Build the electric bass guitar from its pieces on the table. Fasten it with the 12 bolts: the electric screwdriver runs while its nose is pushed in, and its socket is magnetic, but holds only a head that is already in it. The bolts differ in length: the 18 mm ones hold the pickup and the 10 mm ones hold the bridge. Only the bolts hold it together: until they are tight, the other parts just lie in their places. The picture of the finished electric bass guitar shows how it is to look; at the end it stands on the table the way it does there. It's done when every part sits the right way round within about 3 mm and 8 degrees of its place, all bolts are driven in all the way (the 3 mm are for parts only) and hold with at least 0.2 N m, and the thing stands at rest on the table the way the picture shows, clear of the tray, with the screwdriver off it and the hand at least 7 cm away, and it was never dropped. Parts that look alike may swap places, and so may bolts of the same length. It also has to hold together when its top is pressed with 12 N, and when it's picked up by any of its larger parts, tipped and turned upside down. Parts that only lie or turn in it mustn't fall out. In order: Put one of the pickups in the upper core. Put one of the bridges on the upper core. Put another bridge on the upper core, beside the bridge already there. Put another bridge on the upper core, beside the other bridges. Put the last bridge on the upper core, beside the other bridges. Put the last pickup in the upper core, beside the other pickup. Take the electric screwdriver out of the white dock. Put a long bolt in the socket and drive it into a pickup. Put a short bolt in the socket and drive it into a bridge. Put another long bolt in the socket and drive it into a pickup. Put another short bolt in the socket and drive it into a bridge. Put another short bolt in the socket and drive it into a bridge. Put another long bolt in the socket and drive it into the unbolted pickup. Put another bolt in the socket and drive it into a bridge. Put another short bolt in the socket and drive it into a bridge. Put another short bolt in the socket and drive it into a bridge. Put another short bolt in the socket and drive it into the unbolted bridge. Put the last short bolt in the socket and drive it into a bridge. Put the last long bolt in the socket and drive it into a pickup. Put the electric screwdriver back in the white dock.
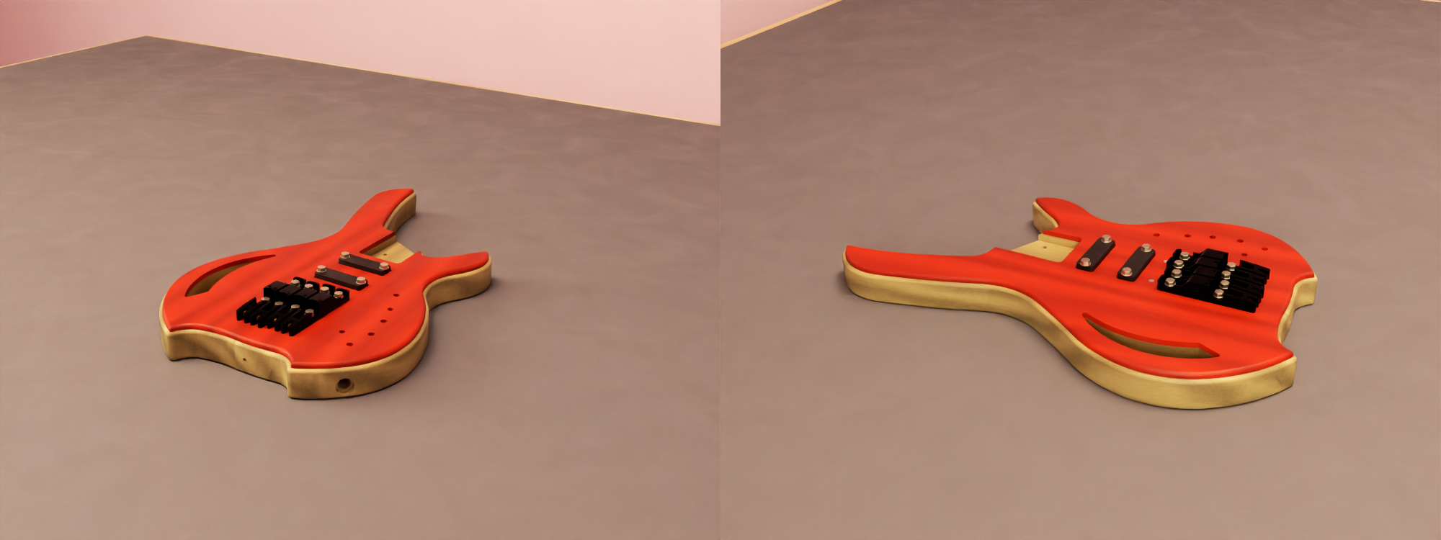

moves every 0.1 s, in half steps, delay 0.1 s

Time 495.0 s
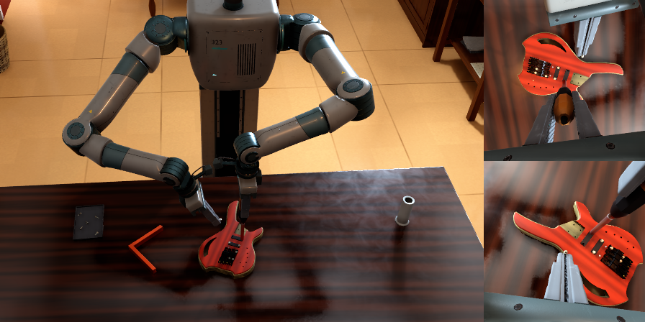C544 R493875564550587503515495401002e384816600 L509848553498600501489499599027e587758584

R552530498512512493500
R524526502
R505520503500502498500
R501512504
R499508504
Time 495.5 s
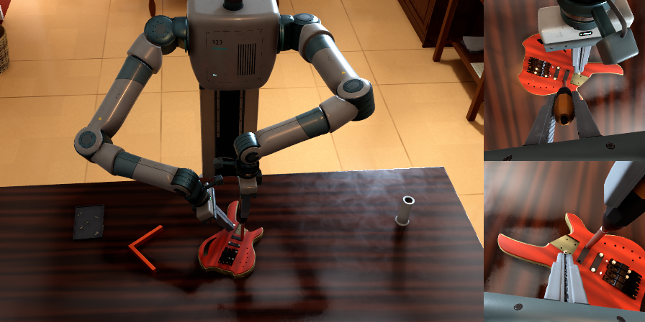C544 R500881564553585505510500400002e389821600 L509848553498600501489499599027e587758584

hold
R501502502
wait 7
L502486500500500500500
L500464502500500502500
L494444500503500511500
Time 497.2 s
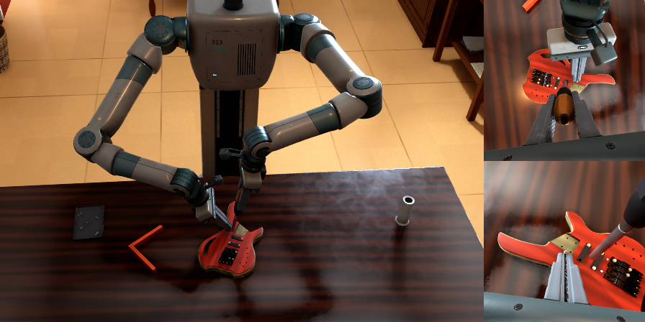C544 R498879563552585504508500400002e387819600 L504836551478597506490491599027e595760586

R399446475501526511500 L442470477511500548500
R386452470501530511500 L437474478511500548500
R380460468501530511500 L443482482510498544500
R381464466500530510500 L448492487509498537500
R392470469500528510500 L460502494506498526500
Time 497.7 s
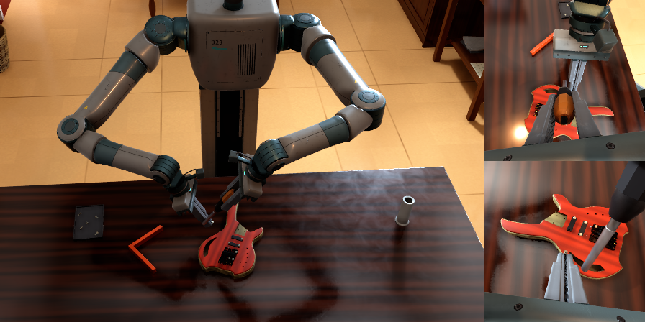C544 R477869557546589496488501401002e372809606 L491831547447584514495480598027e597773587

R411476476500524508500 L473508500
R440482483500516506500 L484508504500500506500
L492506506
L495504505
R500496502 L499502504
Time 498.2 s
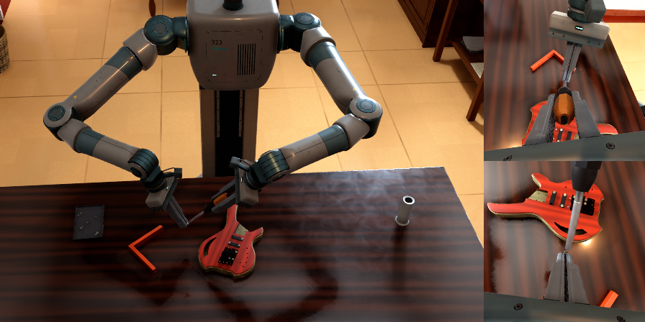C544 R462865553541591490475501403002e365805610 L486833546440579516496478597027e595777587

L499502504
hold
L501498504500500502500
hold
hold
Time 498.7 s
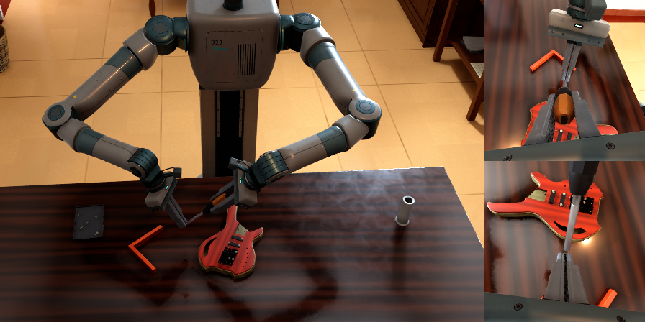C544 R462865553541591490475500403002e365805610 L486834546440578516496478597027e595778587

hold
L501496502
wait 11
L501498504
L499498506
L499500506
L497500505
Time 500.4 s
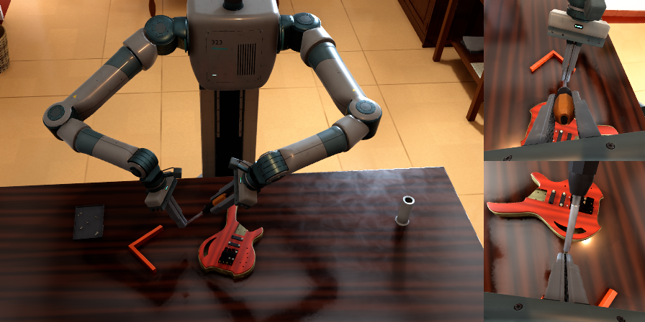C544 R462865553541591490475501403002e365805610 L486834547440578516496478597027e595778587

L497502503
hold
L500500502
hold
hold
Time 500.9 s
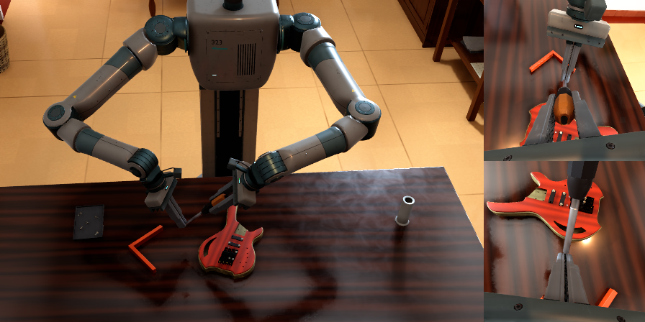C544 R462865553540591490475500403002e365805610 L485834547440578516496478597027e595778587

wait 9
L501498504500498500500
L501498504509490498500
L501498502517476496500e495488497
L501498502531460493500
L499498504540448489500
L501498504546442489500
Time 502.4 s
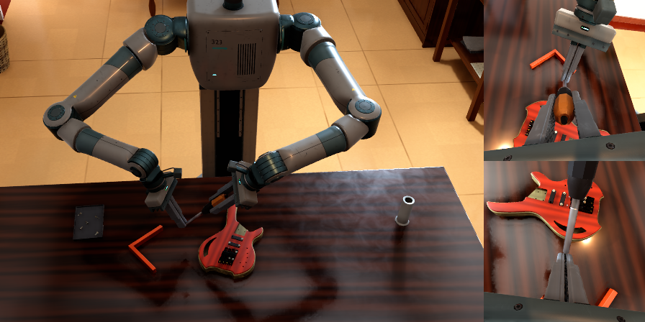C544 R462865553541591490475501403002e365805610 L485834547440578516481467593027e595776586

L500498502548438487500
L501498502548436487500
L501498502548436487500
L501498504548436487500
L501498502548438487500
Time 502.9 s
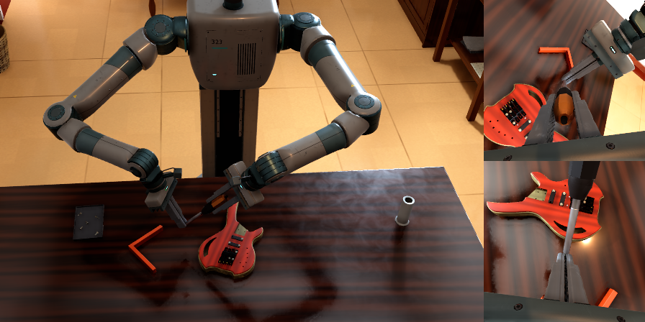C544 R462865553541591490475501403002e365805610 L485834546440578516442443558027e595771586

L501498502548438487500
L500498502547440487500
L501498502529462493500
L501498502509488498500
L501498502495506503500
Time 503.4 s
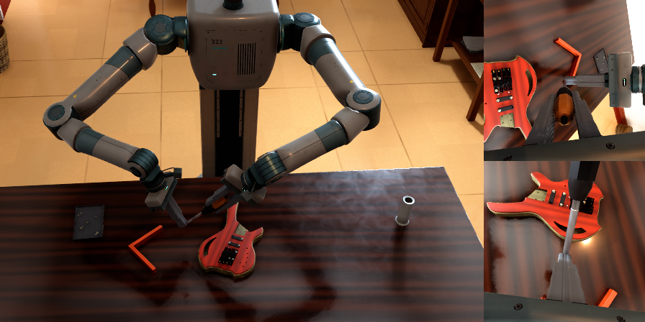C544 R462865553541591490475500403000e365805610 L485835546440578516423438513027e594768586

L501498502491510502500
L501498502493508502500
hold
hold
L501496502
